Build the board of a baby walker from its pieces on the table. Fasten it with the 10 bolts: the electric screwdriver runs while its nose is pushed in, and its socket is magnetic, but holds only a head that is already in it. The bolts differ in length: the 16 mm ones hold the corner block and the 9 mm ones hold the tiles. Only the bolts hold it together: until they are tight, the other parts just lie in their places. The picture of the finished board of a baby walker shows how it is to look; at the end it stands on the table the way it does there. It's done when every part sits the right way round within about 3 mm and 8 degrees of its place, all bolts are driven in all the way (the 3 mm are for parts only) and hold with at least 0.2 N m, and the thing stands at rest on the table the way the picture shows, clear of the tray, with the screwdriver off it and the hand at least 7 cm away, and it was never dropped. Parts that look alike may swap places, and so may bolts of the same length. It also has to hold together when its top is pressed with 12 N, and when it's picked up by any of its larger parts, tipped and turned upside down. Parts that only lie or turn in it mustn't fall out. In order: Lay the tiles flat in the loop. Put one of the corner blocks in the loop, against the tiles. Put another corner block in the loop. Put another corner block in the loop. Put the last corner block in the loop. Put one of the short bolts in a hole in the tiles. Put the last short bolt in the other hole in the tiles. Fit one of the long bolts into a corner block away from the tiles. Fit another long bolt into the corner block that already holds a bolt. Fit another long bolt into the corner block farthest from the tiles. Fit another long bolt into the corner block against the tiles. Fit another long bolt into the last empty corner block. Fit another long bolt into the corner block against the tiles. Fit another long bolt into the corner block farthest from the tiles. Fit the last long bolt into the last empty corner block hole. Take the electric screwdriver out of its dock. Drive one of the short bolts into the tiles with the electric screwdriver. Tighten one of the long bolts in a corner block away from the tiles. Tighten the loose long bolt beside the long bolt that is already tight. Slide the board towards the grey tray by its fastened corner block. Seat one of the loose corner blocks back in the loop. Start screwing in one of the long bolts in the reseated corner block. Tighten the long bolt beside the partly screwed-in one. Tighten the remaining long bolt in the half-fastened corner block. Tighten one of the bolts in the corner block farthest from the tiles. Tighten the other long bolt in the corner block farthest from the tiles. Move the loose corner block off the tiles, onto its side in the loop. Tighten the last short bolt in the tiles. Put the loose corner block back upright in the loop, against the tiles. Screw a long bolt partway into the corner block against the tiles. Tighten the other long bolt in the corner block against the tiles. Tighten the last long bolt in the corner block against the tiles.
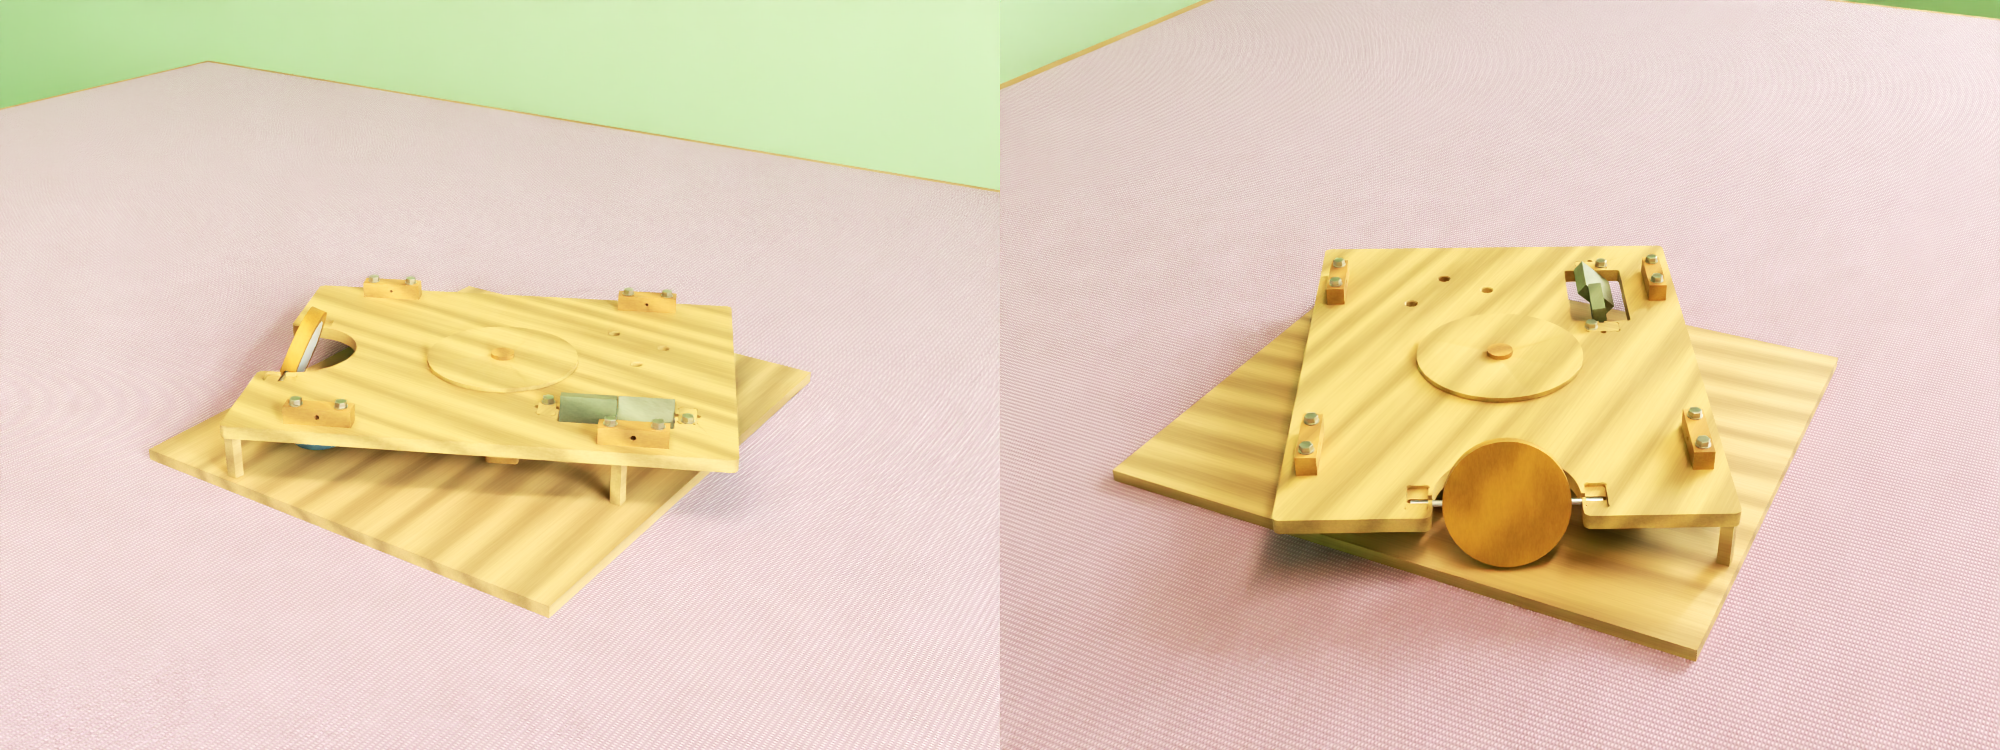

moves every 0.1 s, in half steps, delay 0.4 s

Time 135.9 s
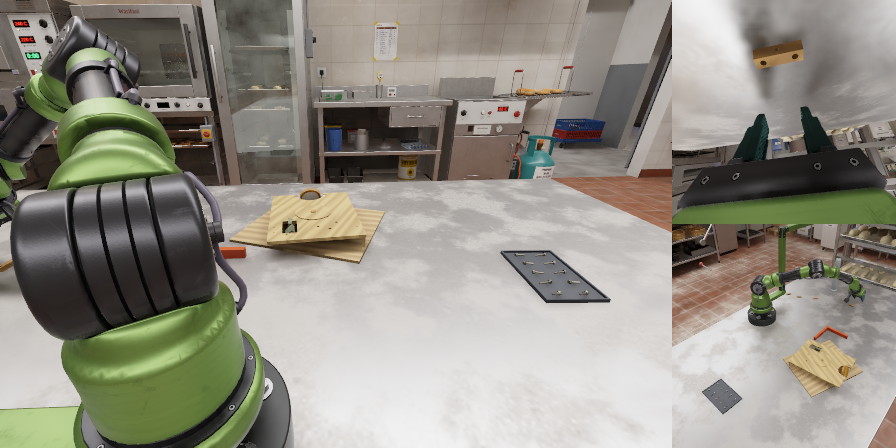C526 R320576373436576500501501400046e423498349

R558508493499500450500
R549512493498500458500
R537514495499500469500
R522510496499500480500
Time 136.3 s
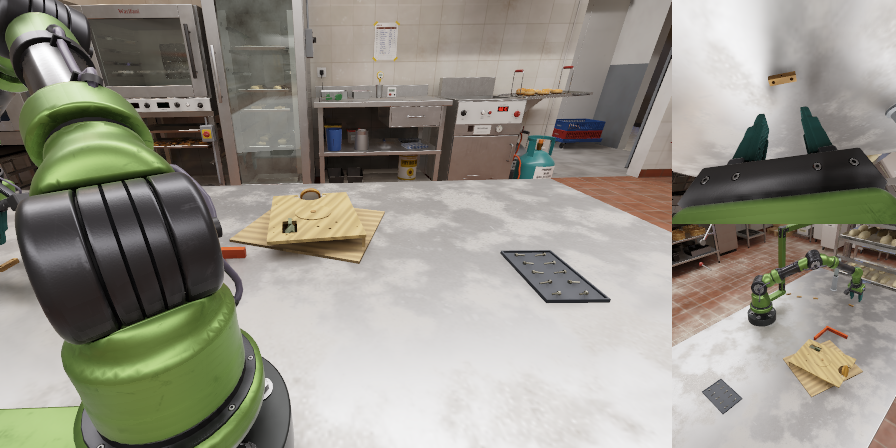C526 R331574372466594501501501400046e417492340

R513506498499500489500
hold
R500500500
hold
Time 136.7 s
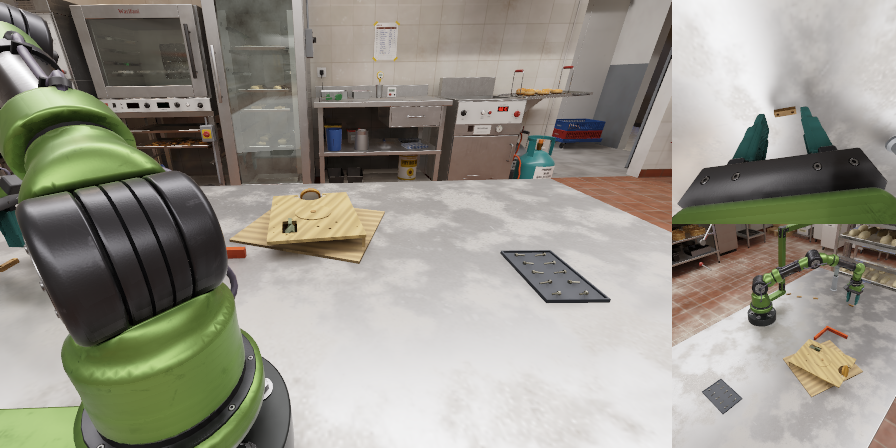C526 R342575371495600500501500400046e410495336

hold
hold
hold
hold
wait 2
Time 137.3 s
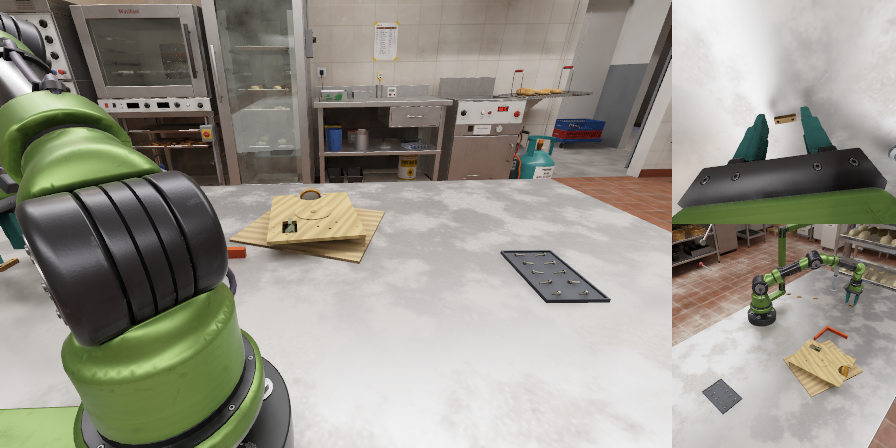C526 R343576371500600500501500400046e409496335

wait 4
R500502500
R500506500
R497510500
R497512500
R499512499
R500512500
R500512500
R499510501
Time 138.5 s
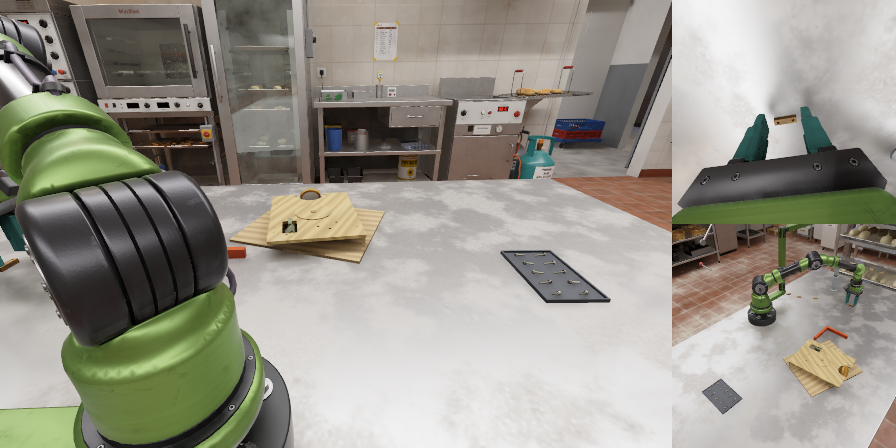C526 R343577371500600500501500400046e409497336

R500510500
R501510499
R501510499
R499510499
